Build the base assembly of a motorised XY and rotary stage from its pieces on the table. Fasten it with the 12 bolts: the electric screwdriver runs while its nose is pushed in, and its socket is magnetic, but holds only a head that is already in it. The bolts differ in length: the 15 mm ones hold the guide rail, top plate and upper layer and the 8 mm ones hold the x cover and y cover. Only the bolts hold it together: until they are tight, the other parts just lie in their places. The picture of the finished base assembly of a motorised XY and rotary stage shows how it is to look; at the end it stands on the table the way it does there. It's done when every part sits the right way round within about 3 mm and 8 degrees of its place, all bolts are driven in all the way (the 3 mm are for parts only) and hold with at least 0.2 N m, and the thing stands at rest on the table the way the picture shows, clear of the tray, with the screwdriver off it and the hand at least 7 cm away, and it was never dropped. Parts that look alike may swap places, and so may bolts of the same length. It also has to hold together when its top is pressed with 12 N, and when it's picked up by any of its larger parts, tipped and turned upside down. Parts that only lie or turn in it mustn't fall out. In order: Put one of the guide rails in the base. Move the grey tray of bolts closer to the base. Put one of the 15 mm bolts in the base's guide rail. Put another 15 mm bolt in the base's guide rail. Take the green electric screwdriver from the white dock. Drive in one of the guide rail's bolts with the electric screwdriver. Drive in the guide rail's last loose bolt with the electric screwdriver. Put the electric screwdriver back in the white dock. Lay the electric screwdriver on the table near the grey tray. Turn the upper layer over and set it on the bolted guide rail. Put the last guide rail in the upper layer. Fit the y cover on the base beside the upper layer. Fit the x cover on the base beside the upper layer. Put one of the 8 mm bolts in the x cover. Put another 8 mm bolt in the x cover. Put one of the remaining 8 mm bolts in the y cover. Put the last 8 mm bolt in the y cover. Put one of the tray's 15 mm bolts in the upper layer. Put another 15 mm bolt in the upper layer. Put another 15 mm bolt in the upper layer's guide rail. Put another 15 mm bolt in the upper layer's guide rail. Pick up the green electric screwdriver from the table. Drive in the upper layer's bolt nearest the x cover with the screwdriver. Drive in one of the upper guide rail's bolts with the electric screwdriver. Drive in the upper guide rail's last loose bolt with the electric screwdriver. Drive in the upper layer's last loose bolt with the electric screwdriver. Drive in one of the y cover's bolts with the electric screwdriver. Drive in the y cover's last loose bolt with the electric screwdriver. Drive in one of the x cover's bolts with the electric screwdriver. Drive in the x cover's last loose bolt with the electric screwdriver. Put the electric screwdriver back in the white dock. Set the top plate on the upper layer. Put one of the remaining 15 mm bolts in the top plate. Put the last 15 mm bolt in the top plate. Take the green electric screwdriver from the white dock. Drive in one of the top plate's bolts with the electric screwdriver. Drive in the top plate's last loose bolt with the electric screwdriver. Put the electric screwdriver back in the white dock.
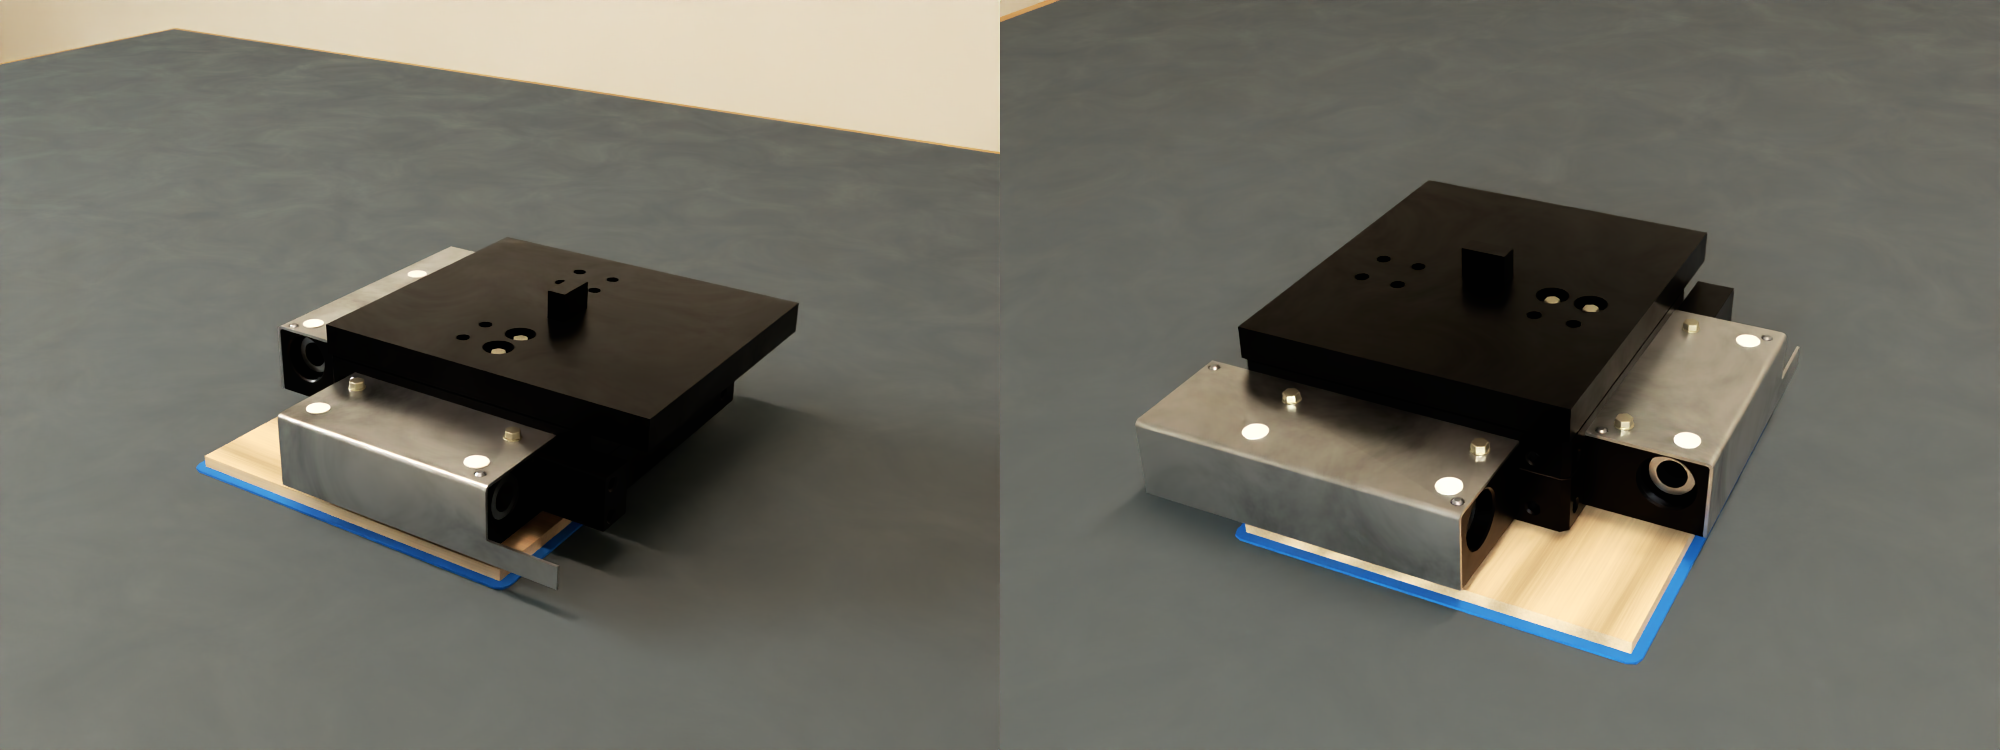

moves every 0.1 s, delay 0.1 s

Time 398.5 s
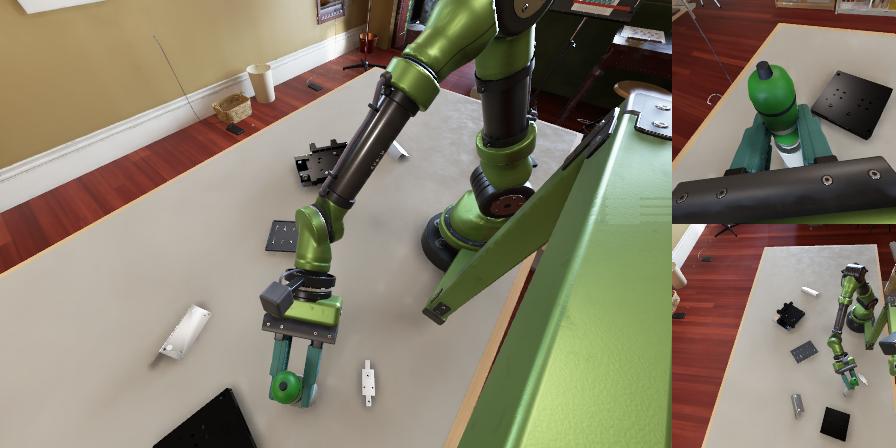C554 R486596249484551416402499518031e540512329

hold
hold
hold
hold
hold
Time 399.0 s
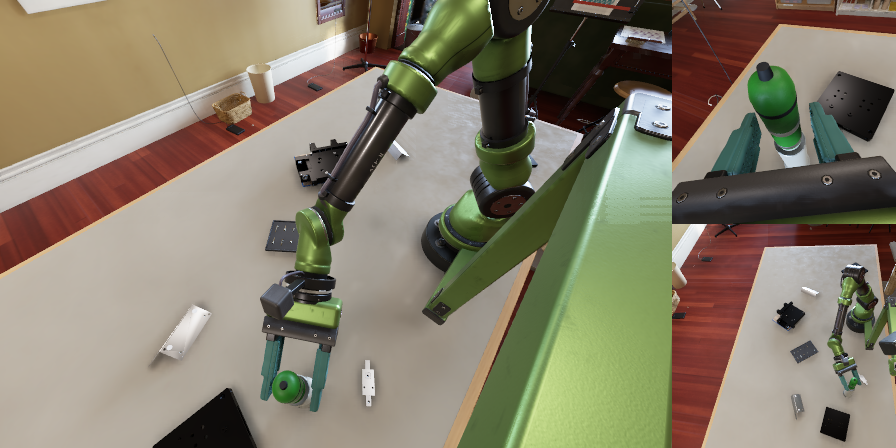C554 R486597249484551415402500518054e540512329

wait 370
R500499501501500500500
R500498501502499500500
R500496501502499500500
R501496502503500500500
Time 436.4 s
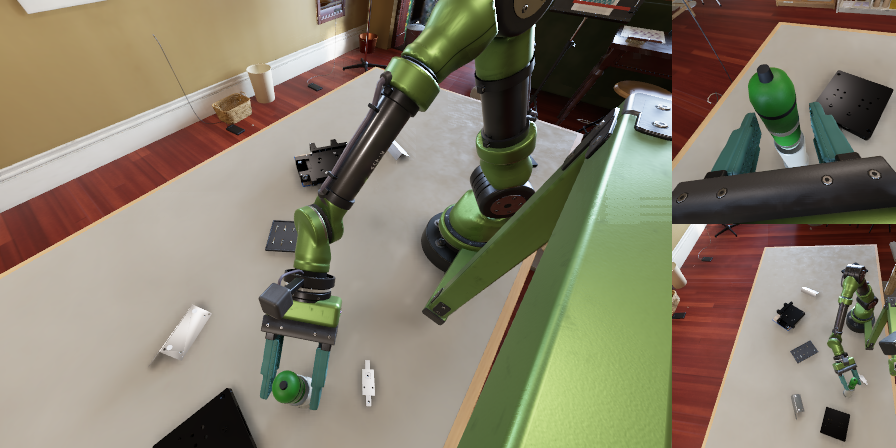C554 R486596249485553416401499517054e541511329

R501497502
R500498501502500500460
R500499500501500500460
R500500500500500500460
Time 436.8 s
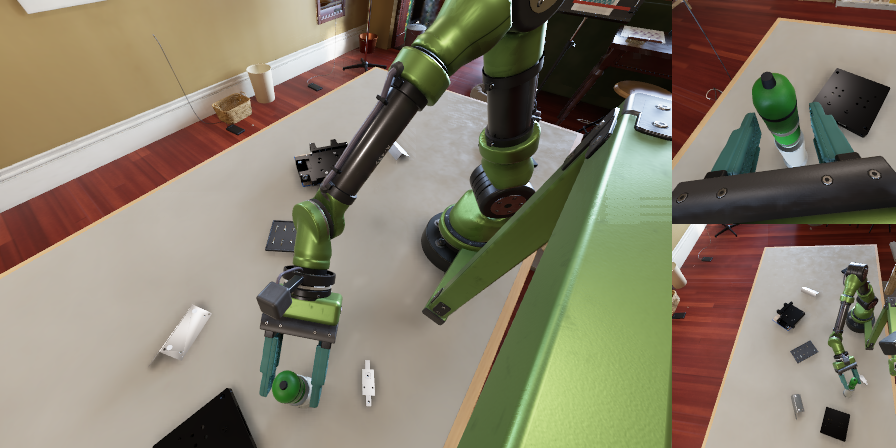C554 R486595250485555418402498517054e543510328

hold
R500500500
R500500500500500499460
R500500500500500500469
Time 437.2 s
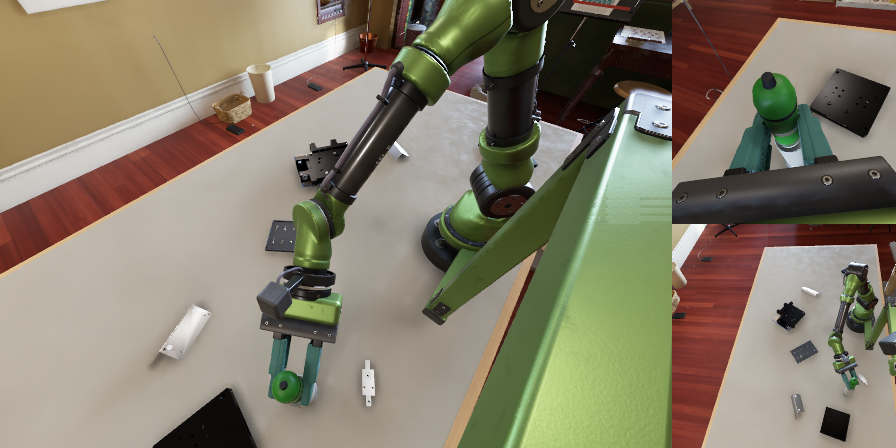C554 R486595250485555418401499517031e543510328

hold
R500500500500500500500
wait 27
R500499500
R500497500
R500492500
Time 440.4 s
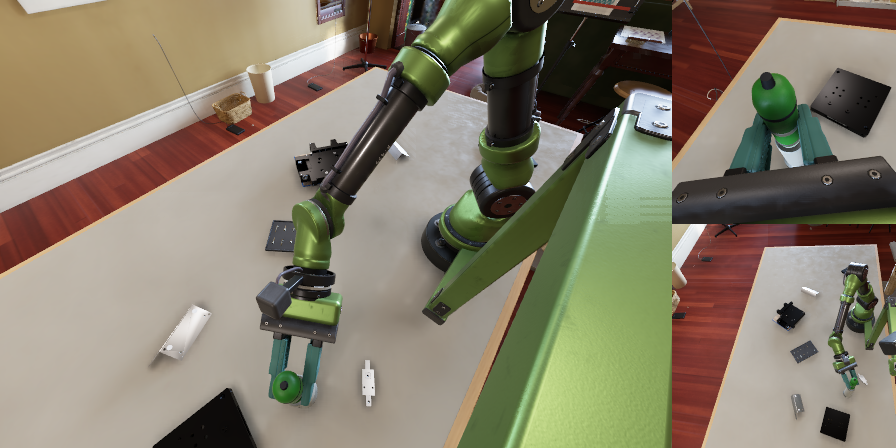C554 R486595250485555418401499517031e543510328

R500487500
R500483500
R500481500
R500480500
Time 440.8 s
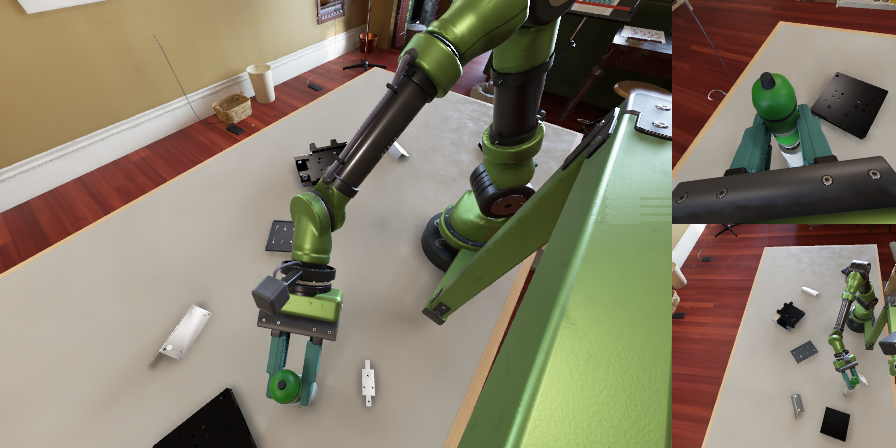C554 R487590250485555418401499517031e546509328

R500481500
R499482500
R499482500
R500482500
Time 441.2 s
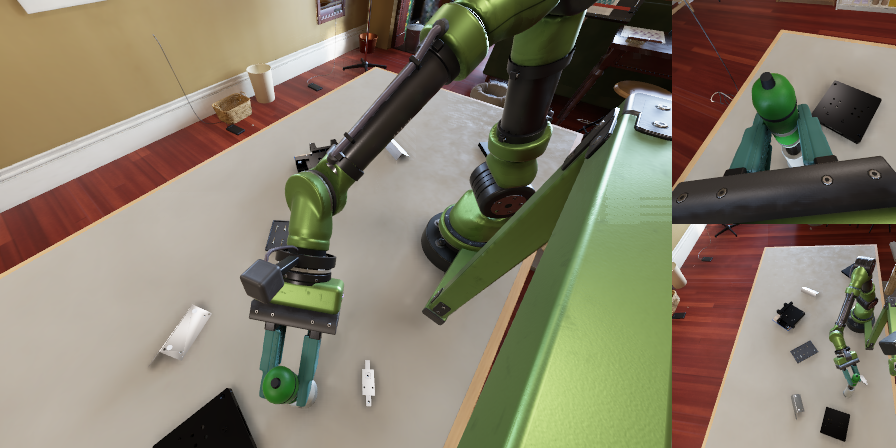C554 R486582250485555418401499517031e552506327

R501483500
R500483500
R500482500
R500482500
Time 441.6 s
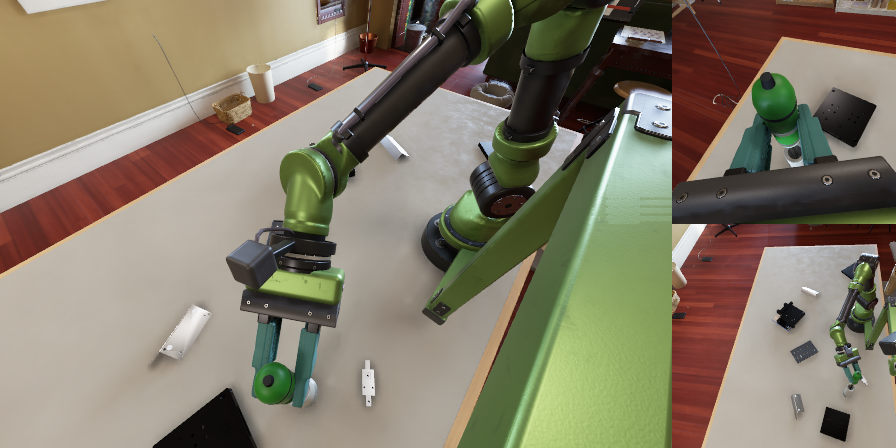C554 R487574250485555418401499517031e556505327

R500483500
R499484501
R498486502500500500500
R497489505502500501500
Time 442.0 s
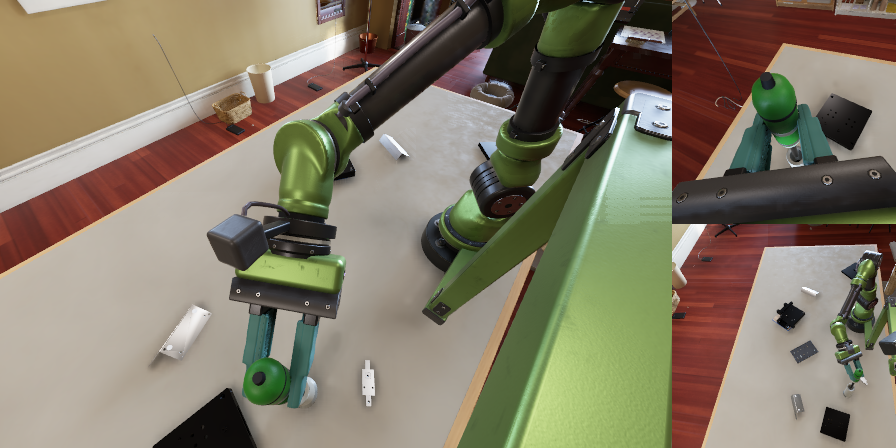C554 R487567250485555418401499517031e560504327

R495494509504500501500
R493499512505500501500
R492505515506499501500
R491508518507499501500
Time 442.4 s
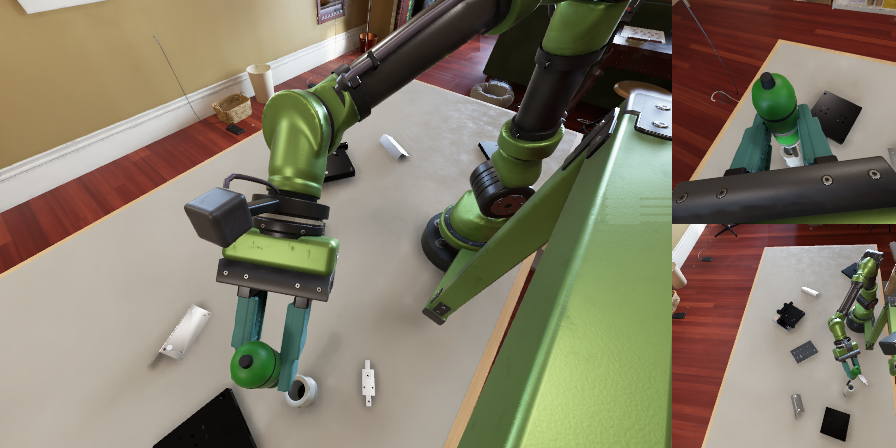C554 R484564253484559421402497517031e561504327

R489512523510499502500
R486515528512499502500
R483518534514498502500
R481520539516498502500
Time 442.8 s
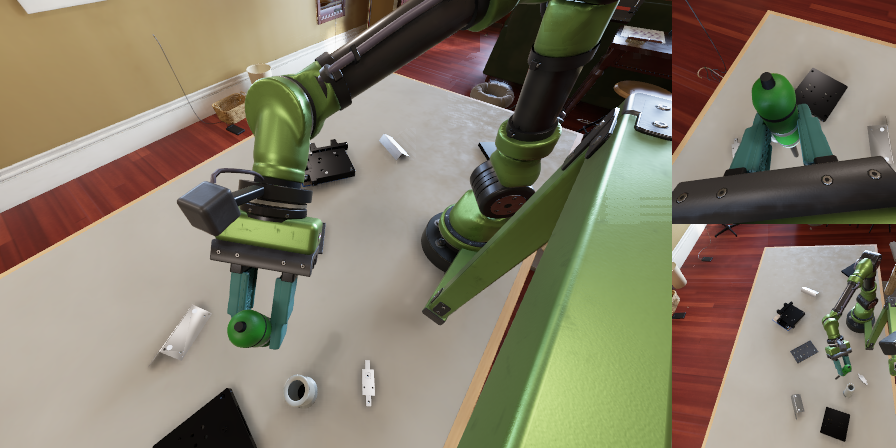C554 R478571265484572432401492514031e556505328

R481520541517498502500
R481521542518497503500
R481522541518497502500
R480522541518497502500
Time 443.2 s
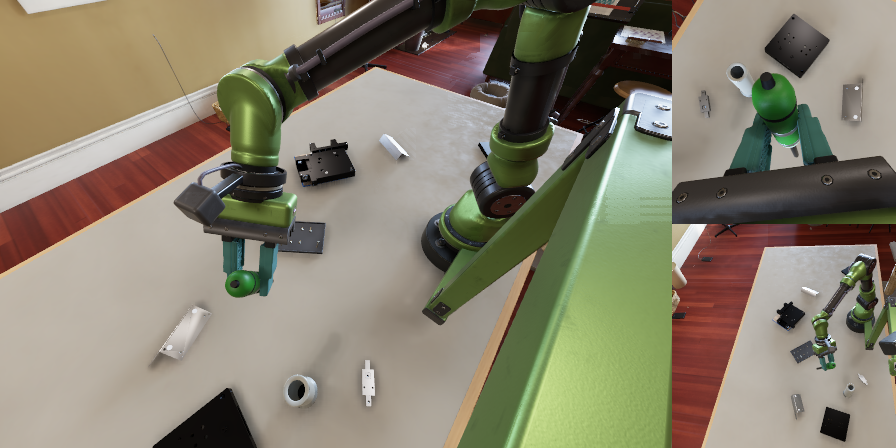C554 R471579281484585450401486508031e552506329

R480522543518497502500
R480522543517497501500
R480522542517497501500
R480521542518497501500
